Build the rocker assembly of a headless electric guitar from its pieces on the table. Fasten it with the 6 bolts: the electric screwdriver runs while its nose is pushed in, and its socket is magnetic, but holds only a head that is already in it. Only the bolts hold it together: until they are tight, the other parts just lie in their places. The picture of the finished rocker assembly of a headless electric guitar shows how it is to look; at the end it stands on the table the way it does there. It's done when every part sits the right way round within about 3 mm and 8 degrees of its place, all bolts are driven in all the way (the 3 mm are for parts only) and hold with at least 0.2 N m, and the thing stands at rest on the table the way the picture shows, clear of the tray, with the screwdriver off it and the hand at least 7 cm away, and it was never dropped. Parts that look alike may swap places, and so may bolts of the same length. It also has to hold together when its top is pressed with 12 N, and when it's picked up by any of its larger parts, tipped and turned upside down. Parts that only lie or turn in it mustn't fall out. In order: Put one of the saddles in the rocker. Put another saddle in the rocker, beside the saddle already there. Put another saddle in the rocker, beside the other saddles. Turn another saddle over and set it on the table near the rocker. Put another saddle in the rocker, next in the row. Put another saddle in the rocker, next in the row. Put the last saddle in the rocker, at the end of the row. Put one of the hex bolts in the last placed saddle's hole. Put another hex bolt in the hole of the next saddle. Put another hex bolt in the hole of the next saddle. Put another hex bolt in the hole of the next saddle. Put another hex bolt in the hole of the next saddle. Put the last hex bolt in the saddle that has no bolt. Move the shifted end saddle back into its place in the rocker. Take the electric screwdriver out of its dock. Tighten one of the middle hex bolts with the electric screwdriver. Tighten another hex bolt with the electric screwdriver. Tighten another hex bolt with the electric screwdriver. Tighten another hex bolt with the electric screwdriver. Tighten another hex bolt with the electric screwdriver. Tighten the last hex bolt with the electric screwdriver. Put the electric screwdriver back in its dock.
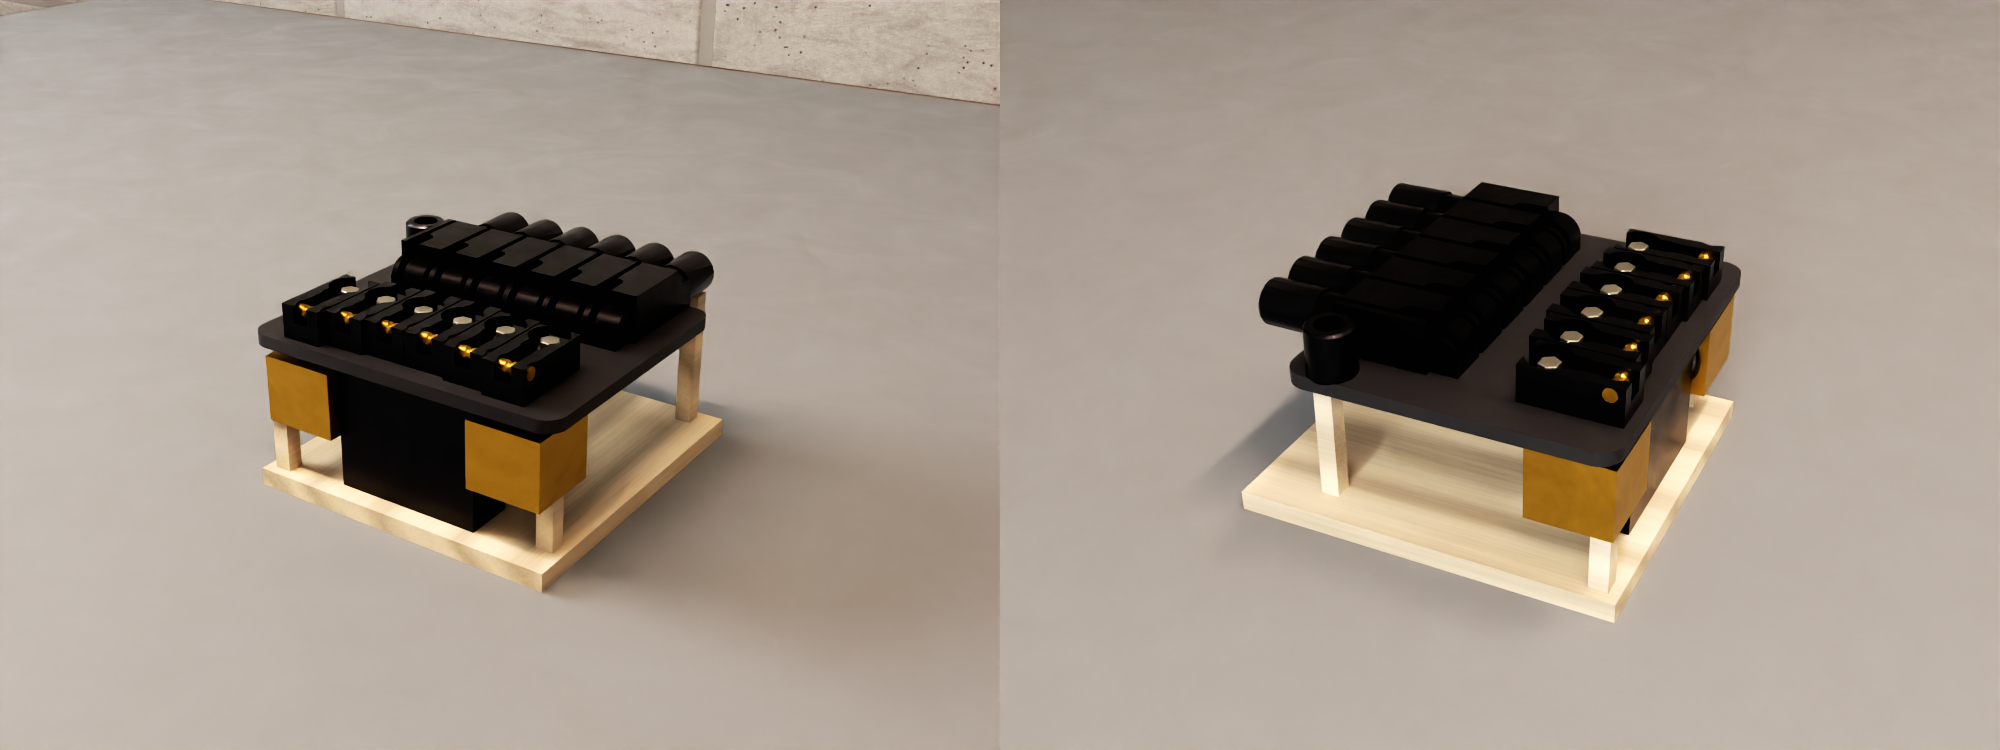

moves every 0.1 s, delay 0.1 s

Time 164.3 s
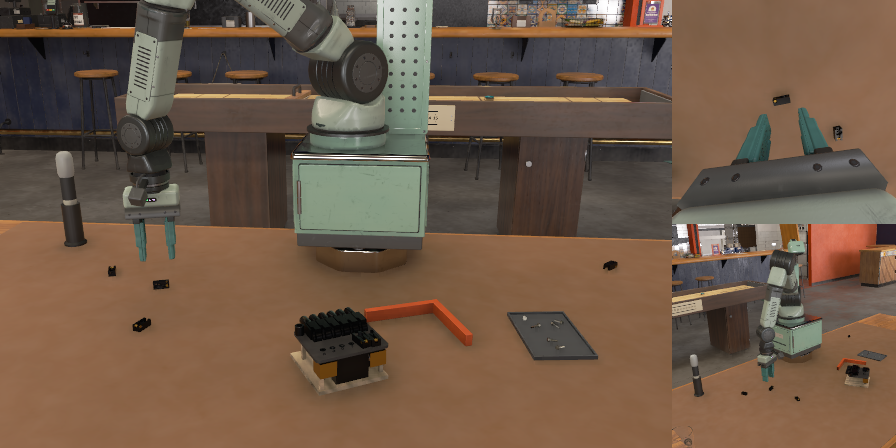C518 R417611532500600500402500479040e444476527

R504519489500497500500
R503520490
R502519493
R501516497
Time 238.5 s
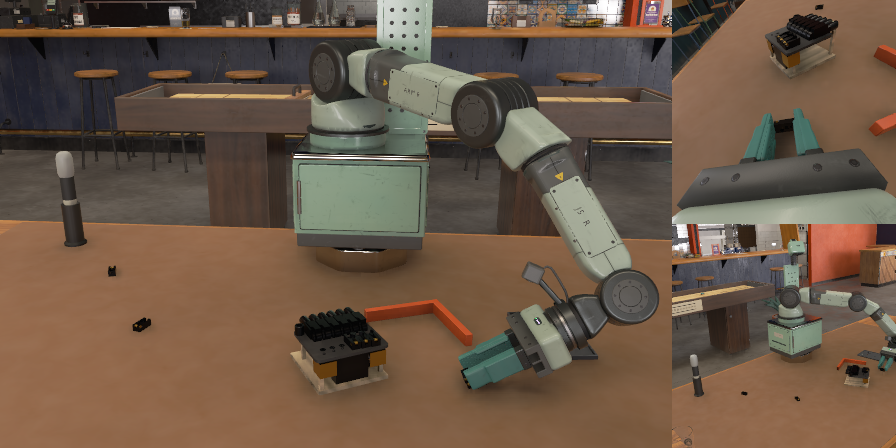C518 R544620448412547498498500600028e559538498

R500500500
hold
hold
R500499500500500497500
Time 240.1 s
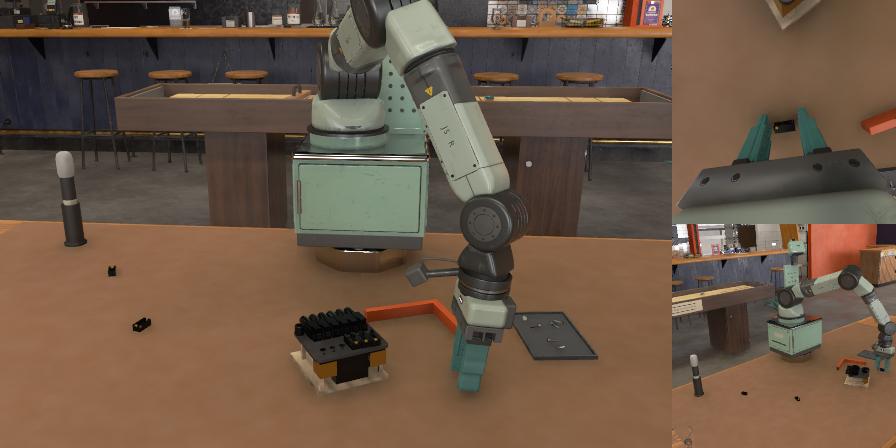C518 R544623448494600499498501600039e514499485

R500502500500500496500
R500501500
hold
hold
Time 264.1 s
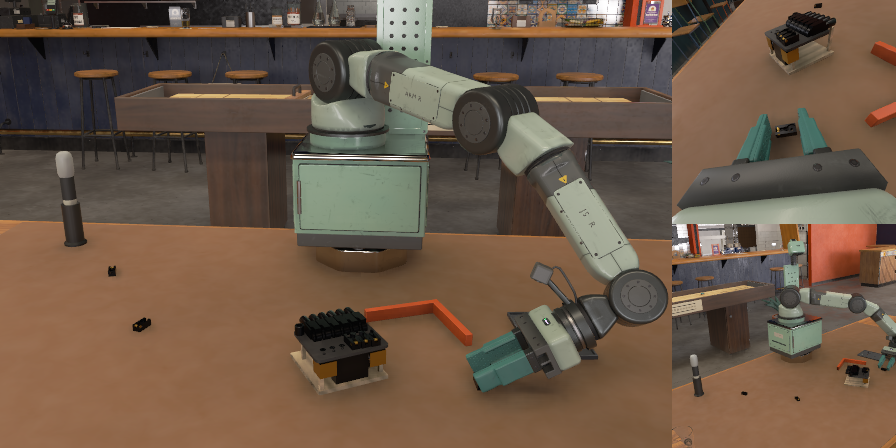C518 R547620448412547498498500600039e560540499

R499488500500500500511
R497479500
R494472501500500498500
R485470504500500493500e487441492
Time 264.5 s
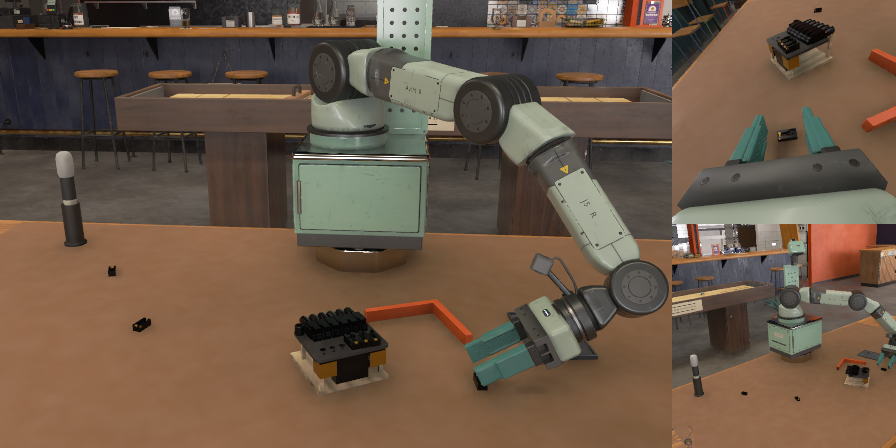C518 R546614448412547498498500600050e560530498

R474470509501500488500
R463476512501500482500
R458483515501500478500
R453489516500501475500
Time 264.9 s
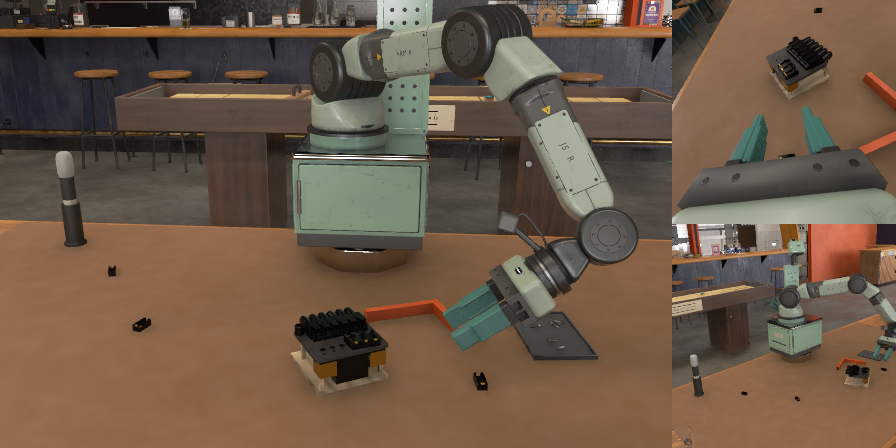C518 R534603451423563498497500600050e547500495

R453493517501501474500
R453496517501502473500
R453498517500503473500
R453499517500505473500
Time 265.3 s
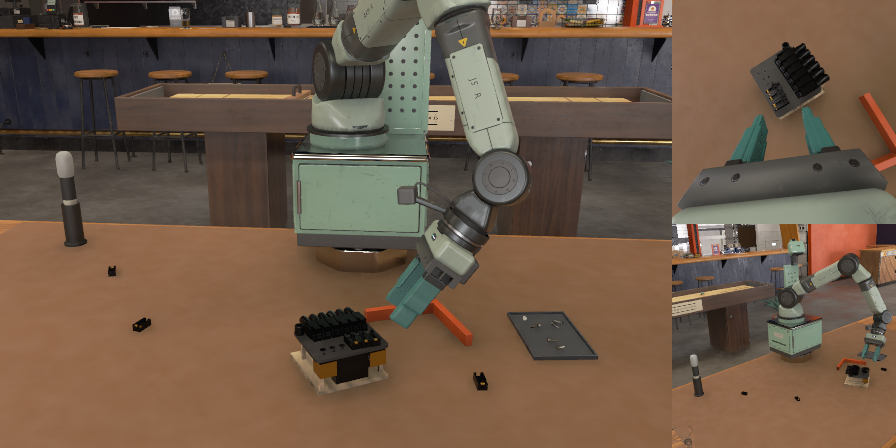C518 R518601457446584499498500600050e529482496

R454500517500506474500
R453500516499507475500
R453500516498507477500
R450500517498508482500
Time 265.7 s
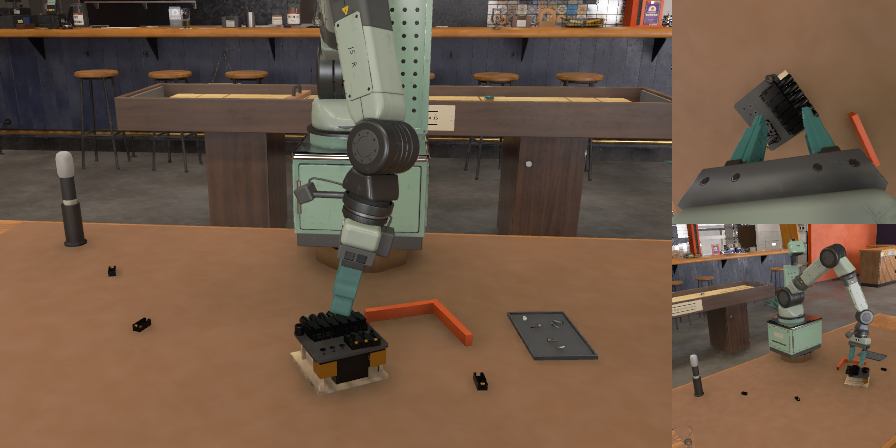C518 R496601465484599501507500600050e490471502

R447500519498509487500
R446500519499509493500
R445501519500509497500
R442501520501509499500
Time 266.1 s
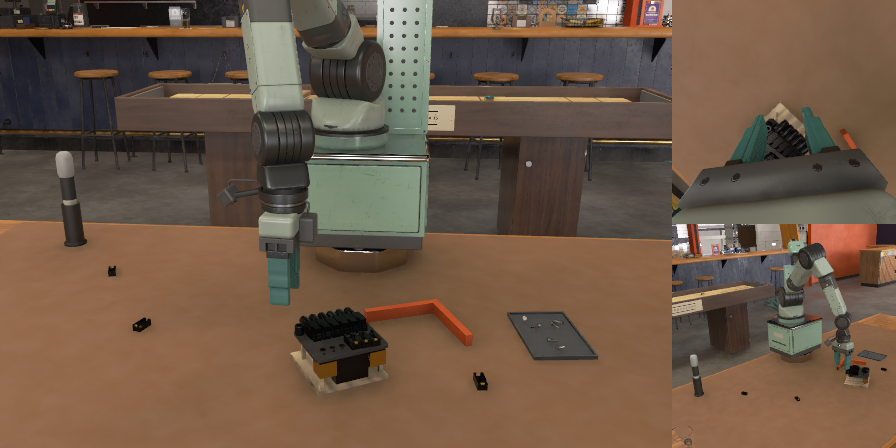C518 R475600472500600499519501598050e467470512

R442500520500509500500
R443500519500509501500
R445501518500509501500
R444502520500509500500
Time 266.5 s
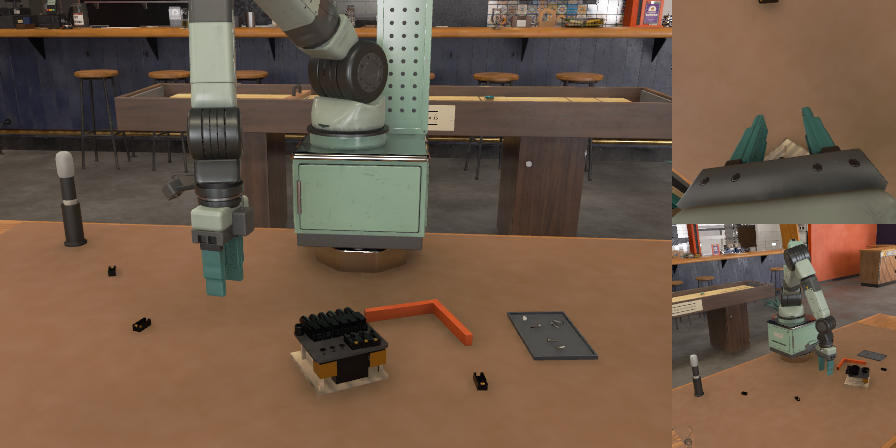C518 R455601479500600499530500595050e457471519

R446504519500507500500
R449507518501506500500
R457510514500504500500
R467514512
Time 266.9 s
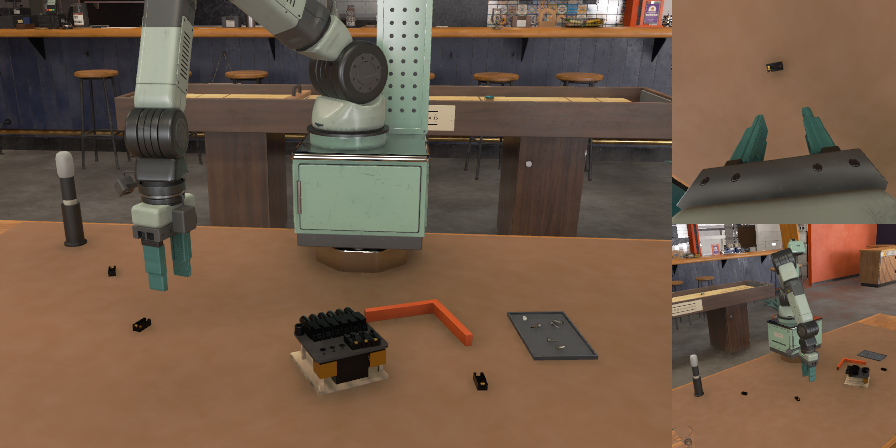C518 R430603487500600500541500591050e442476530

R475516509500501501500
R486515505
R493512502
R497507501
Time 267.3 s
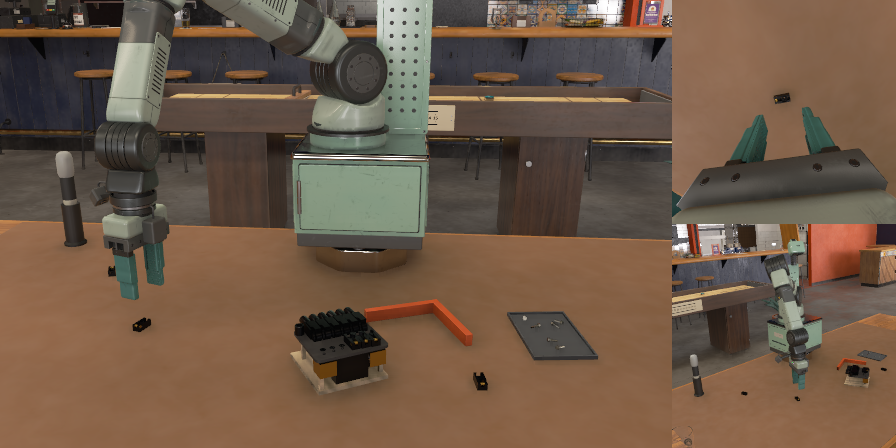C518 R422608490500600500542500591050e438481531

R499503500
hold
hold
hold
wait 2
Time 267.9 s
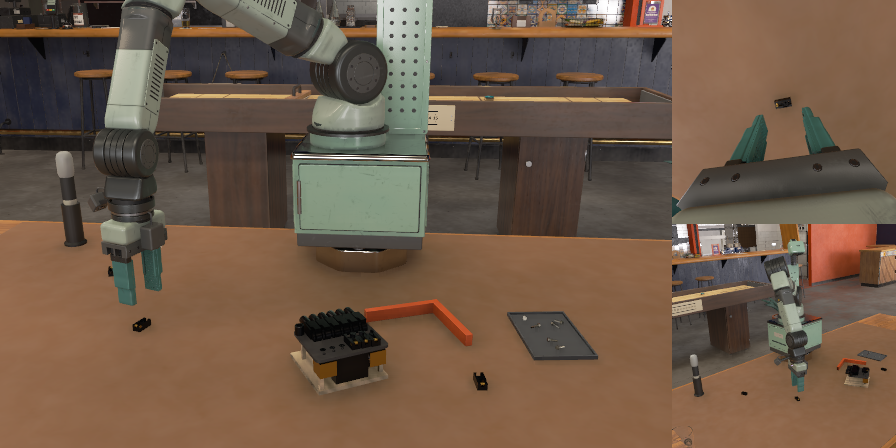C518 R421610490500600500542500591050e438482530

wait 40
R500501500500500500490
R498504501
R496508501
R494514502500499500500
R493519502
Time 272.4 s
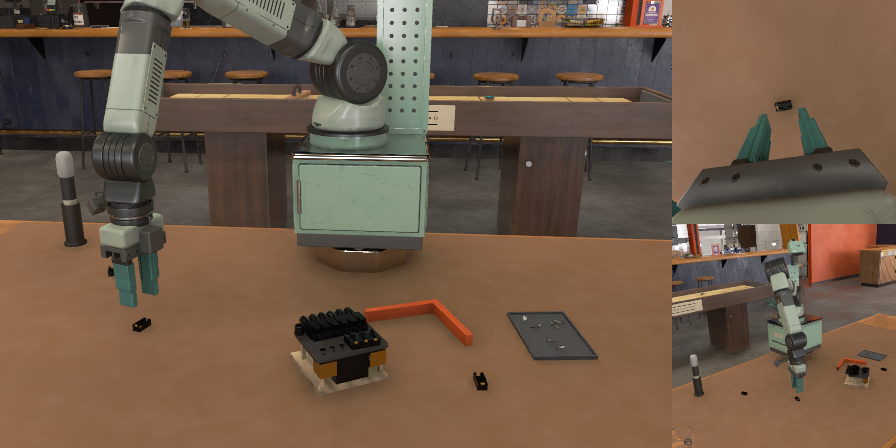C518 R420613491500600500541500591040e436485530

R494520502500499500500
R496519501
R498515500
R499513501
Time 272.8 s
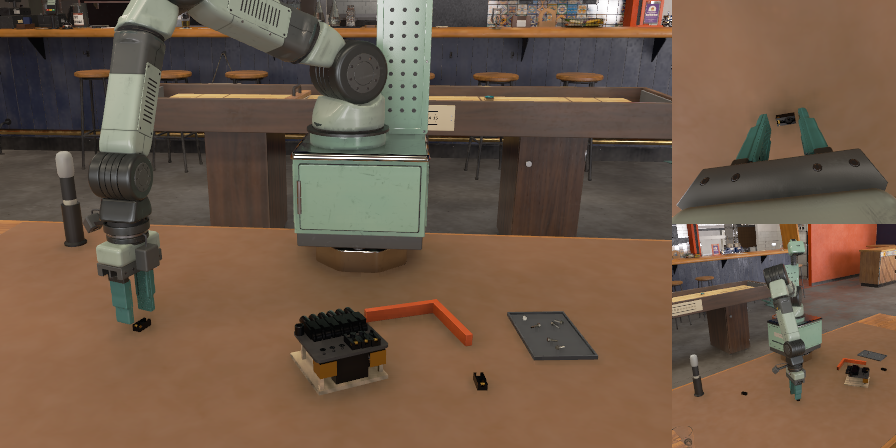C518 R418621491500600500541500591040e434491528

R499508500
R500505500
hold
hold
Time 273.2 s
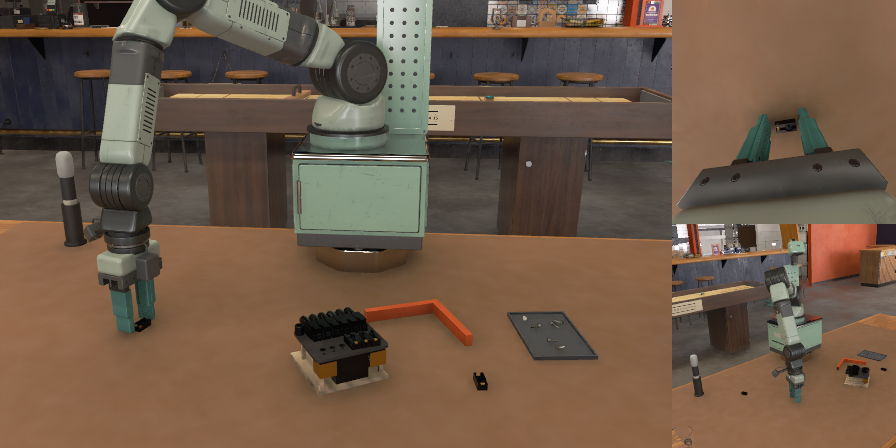C518 R418623491500600500541500591040e433493527

R500500500500500500478
hold
hold
hold
hold
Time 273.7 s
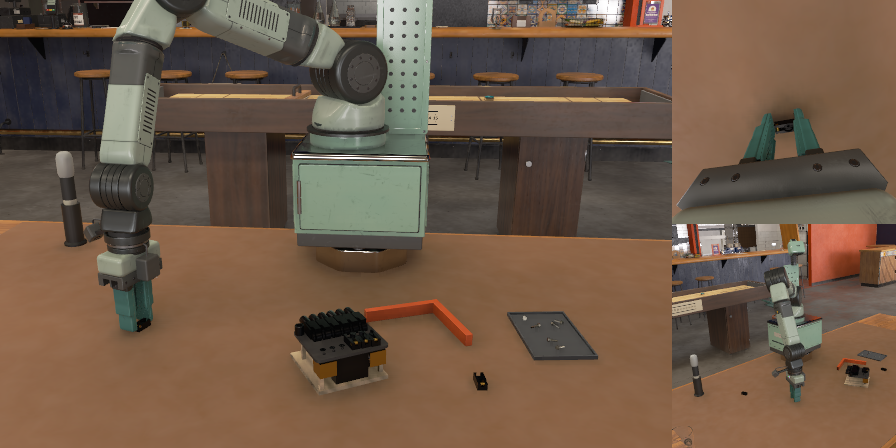C518 R418623491500600500541500591028e433493527

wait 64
R500498500
R501494500
R502488499
R504481498500499500500
R509477495
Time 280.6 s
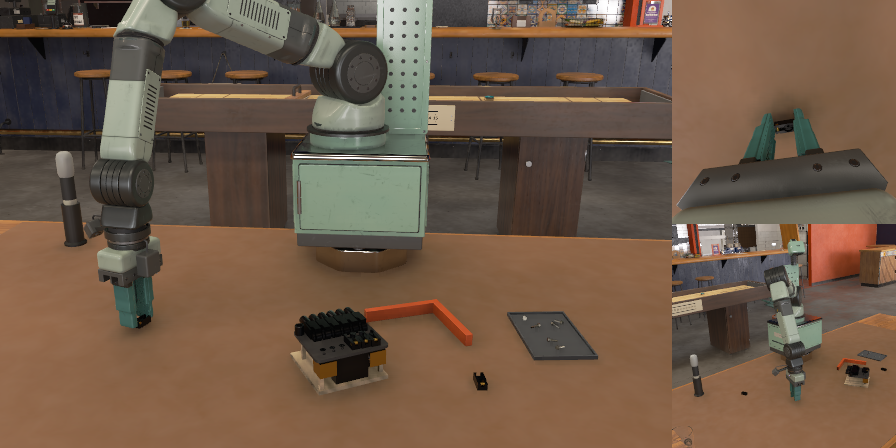C518 R418620491499600500541500591028e435489528

R520476490500497500500
R531478484500494499500
R541480479500490499500
R546483476500486500500
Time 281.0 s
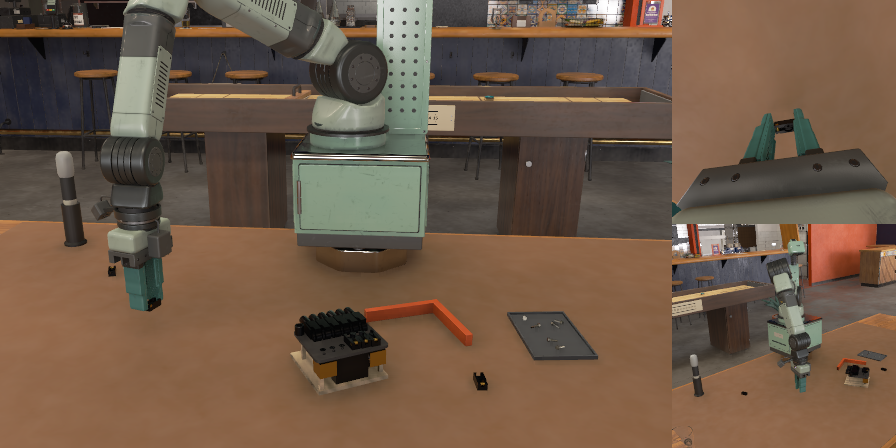C518 R425612487500600500536500593028e439483527

R549487474500483500500
R550489473500482500500
R550491475500482500500
R551491475500482500500
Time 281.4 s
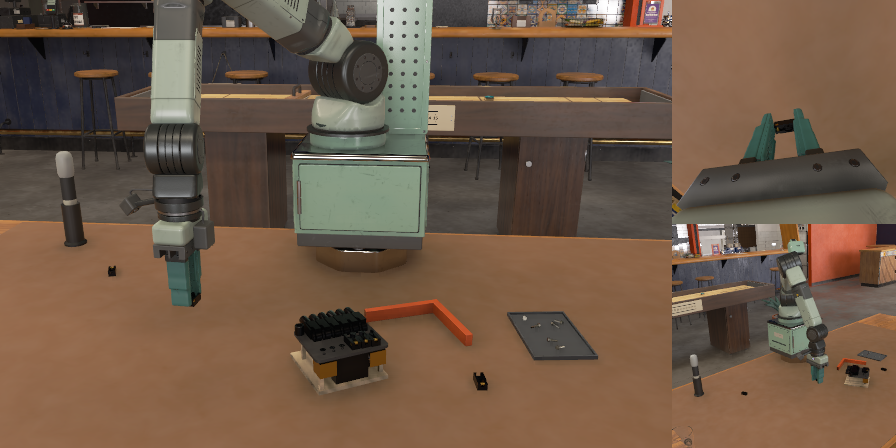C518 R445606477500600500515500599028e449477520

R551492476500482499500e520498484
R549492476500482499500
R549492474500482500500
R551492472500481500500
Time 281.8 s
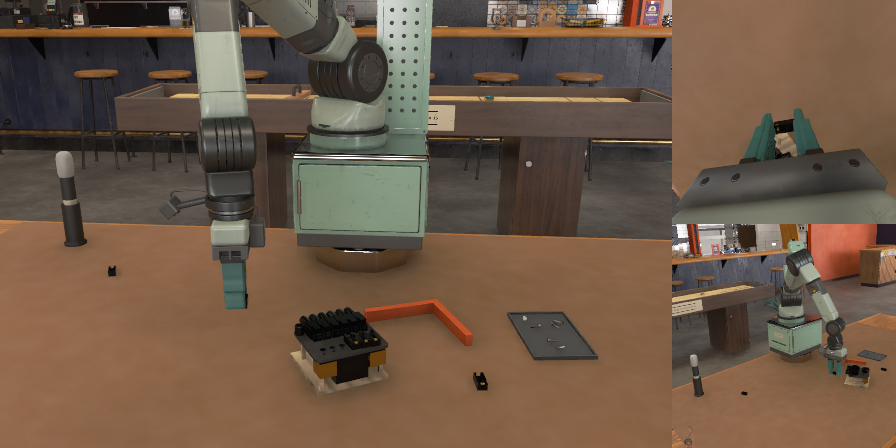C518 R465602467500600500490500599028e459476513

R549494473500483500500
R548496474500485500500
R544500477500489500500
R538504480500493500500
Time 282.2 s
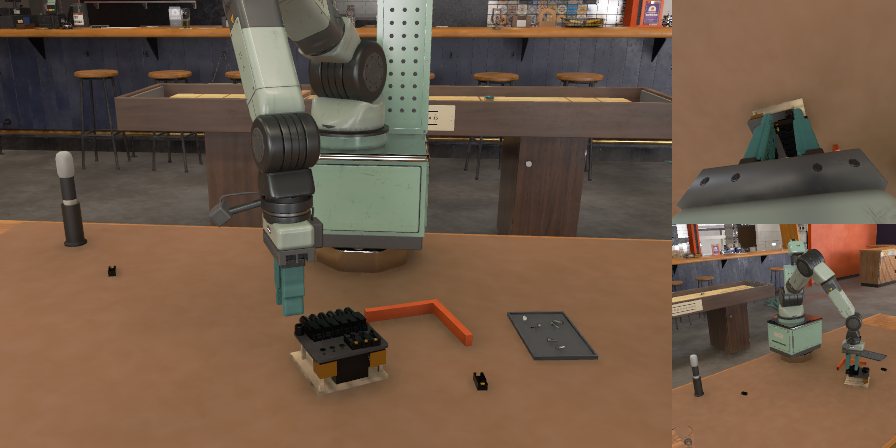C518 R486600457500600500466500594028e468478505

R529510485500496500500
R518513490499498500500
R510514495
R504511498
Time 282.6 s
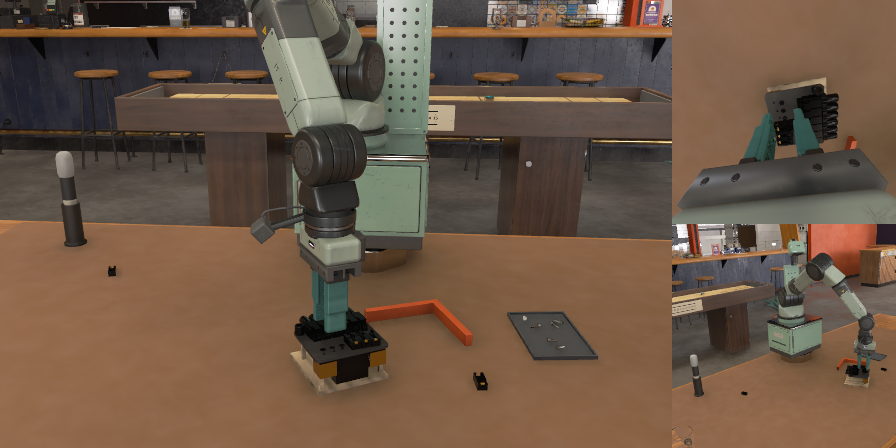C518 R499604450500600500459500591028e476483498

hold
R500502500
hold
hold
hold
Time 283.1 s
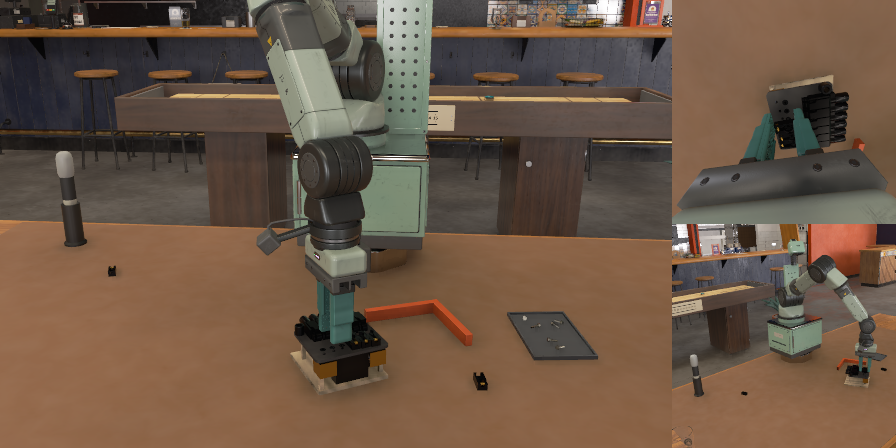C518 R499606450500600499459500591028e476484497

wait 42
R500502500
R501505500
R501508501
R501509501
R501508501
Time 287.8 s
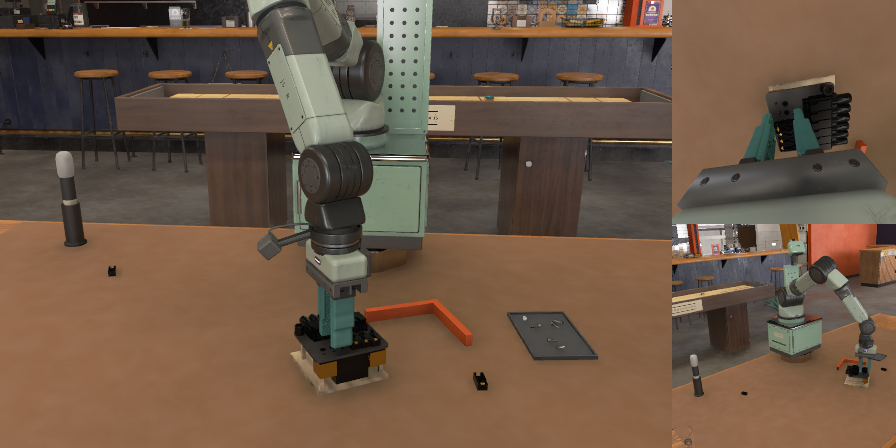C518 R499608450500600499459500591028e477486496

R501505500
R500503500
hold
R500501500
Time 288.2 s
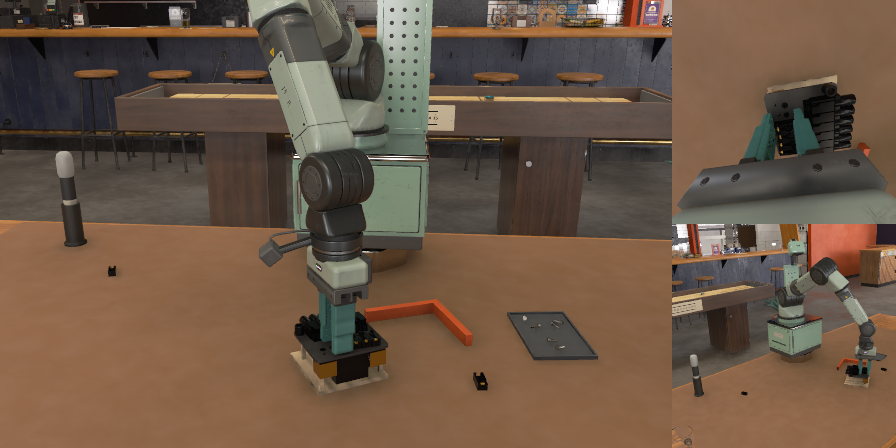C518 R500610450500600499459500591028e477487495

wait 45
R500501500500500500514
R500501500500500500505
hold
hold
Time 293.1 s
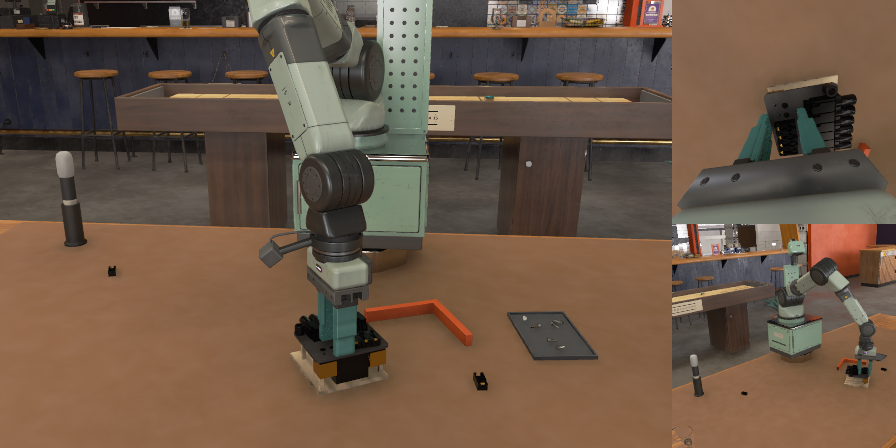C518 R500610450500600499459501591039e477487495

hold
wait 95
R500497500
R500492500
R498485501500501500517
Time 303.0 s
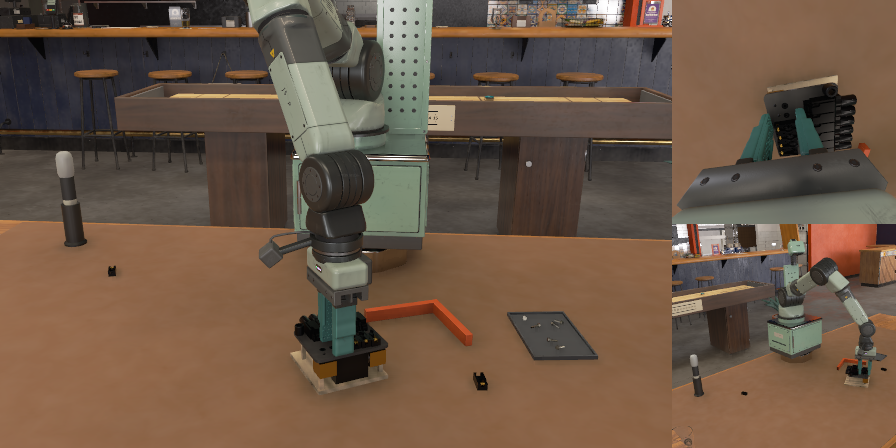C518 R500610450500600499459500591033e477486496

R496479503
R489478509501503500500
R480481518501505500500
R471486526500510500500
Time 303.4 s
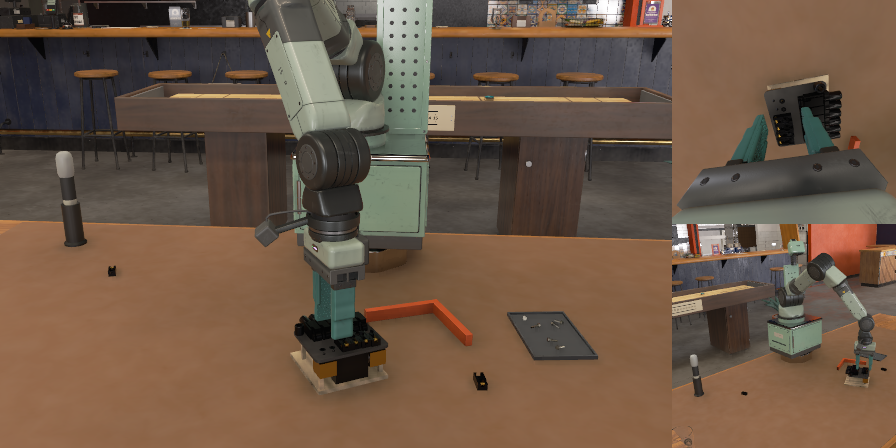C518 R498602452500600500461500592050e475481499

R463490533500517500500
R459495535500523500500e482482525
R458499536500529500500
R459501536500534500500
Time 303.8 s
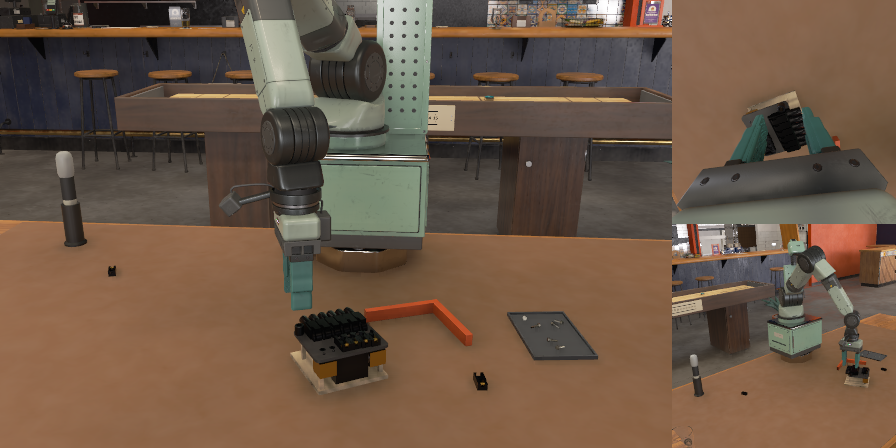C518 R484598463500600500481500598050e469473509

R462501534500537500500
R462500533501539500500
R462501533501540500500
R462501533500540500500
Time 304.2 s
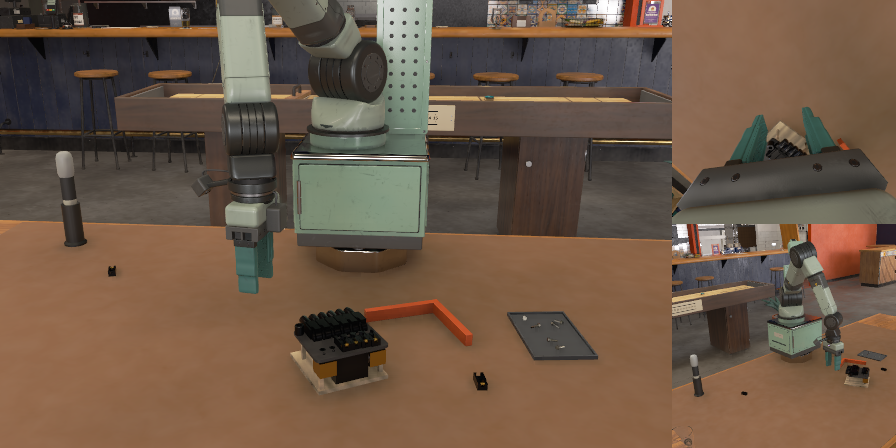C518 R468598478500600500532501595050e465468516

R463501532500539500500
R462501532500540500500
R463501532500540500500
R464501532500539500500
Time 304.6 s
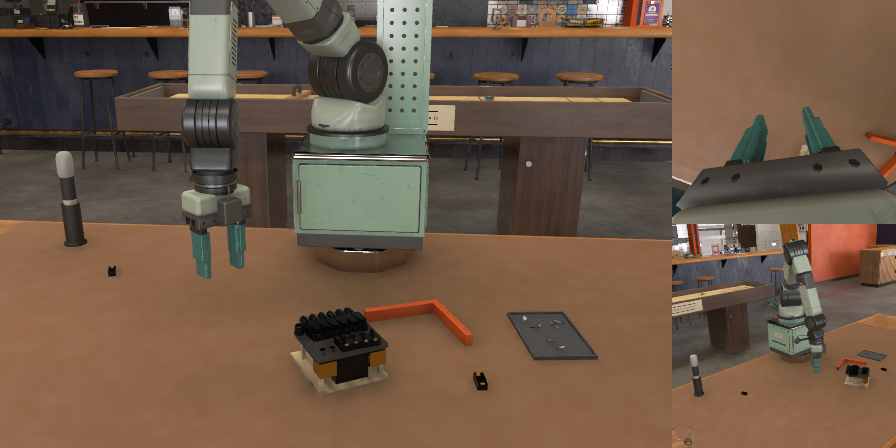C518 R450599492500600500582500557050e459465525

R462501533500540500500
R463501531500539500500
R462501532501540500500
R462501532501540500500
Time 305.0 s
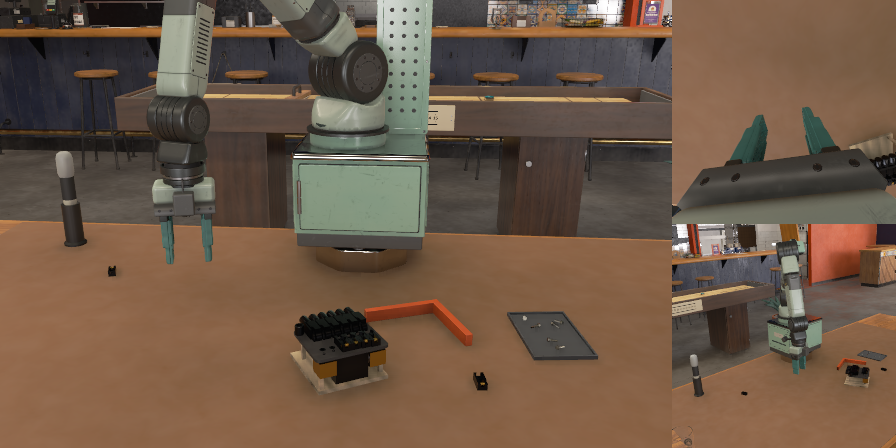C518 R437599504500600499599500511050e454465530

R463502533500539500500
R463502533500539500500
R463501532500539500500
R462501532500539500500
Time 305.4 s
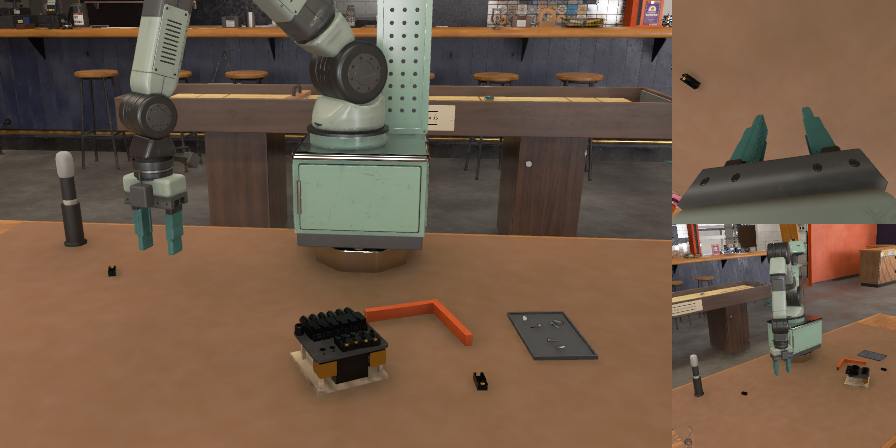C518 R421600517500600500590500456050e447467537

R462502533500537500500
R460504535500535500500
R459504536500531500500
R459506535500524501500
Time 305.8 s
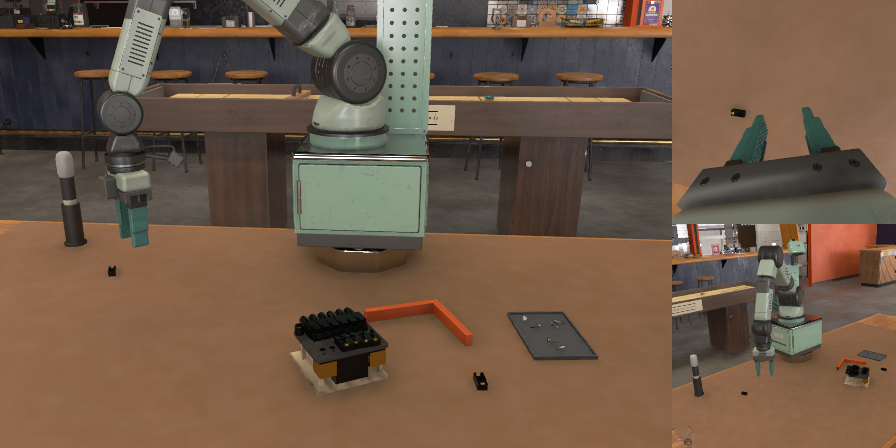C518 R406601530500600500555500417050e441470544

R464509531501517501500
R471512525500511500500
R477514520500507500500
R484515514
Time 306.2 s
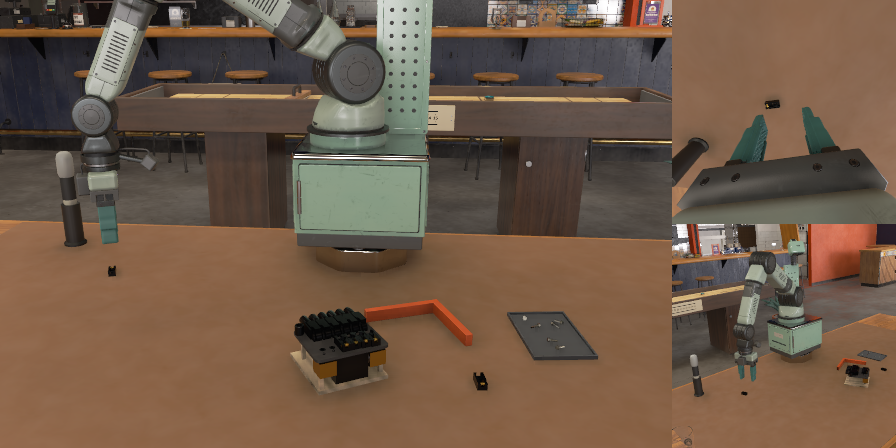C518 R390605544500600500529500404050e432478552

R492514507
R497510503
hold
R500500500500501500500
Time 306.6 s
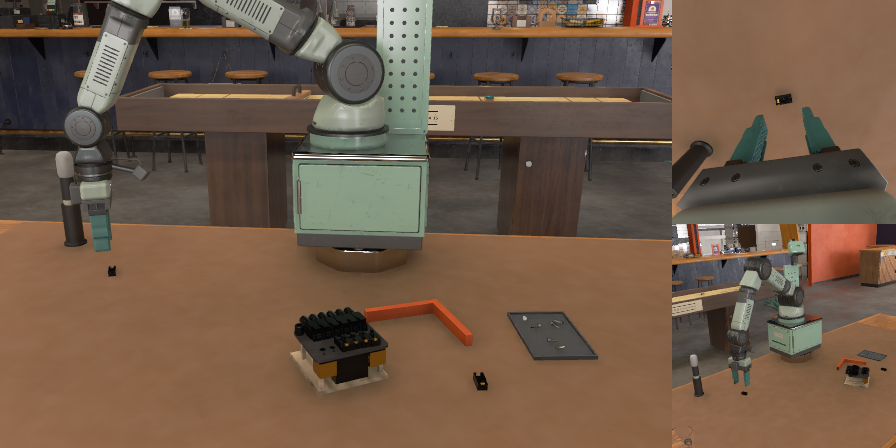C518 R386610547500600500528500404050e429482552

R500500500
hold
hold
hold
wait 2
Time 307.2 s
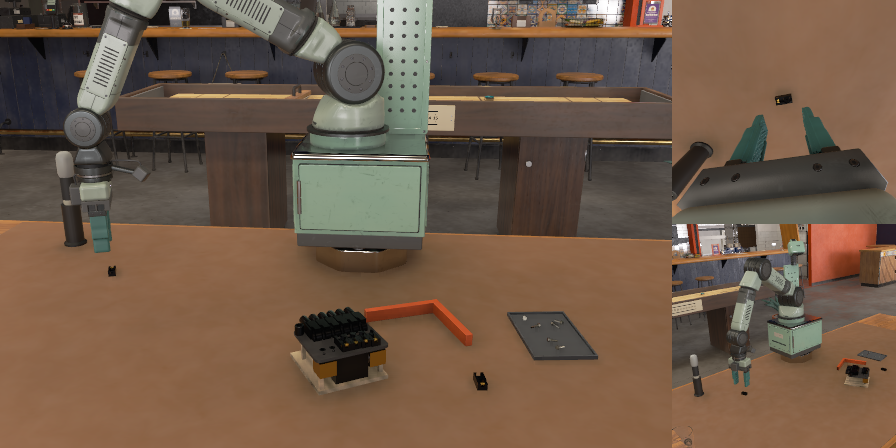C518 R386610547500600500527500404050e429482552

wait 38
R500500500500500500490
R501502500
R504506501
R507512502
R509517502
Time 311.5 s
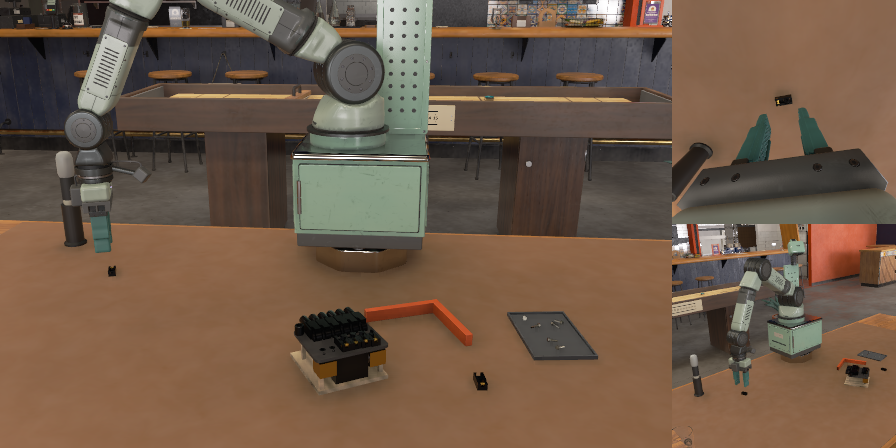C518 R387611547500600500527500404040e428483552

R509520502
R508521502
R505518501
R502514499
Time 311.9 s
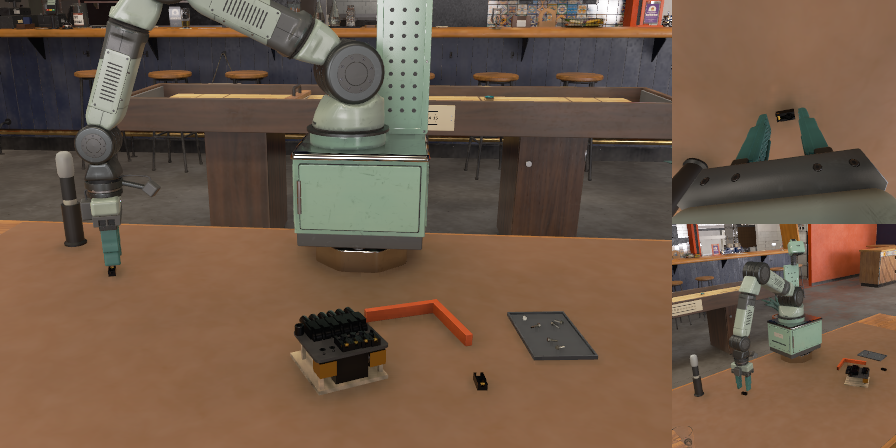C518 R391619548500600500527500404040e425488552

R500510499
R500507500
hold
hold
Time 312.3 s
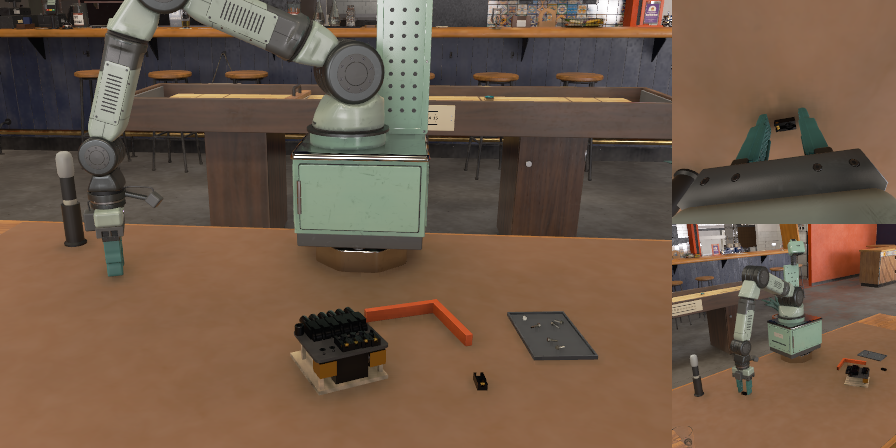C518 R391623548500600500527500404040e424490552

hold
R500500499500500500478
hold
R500500500
hold
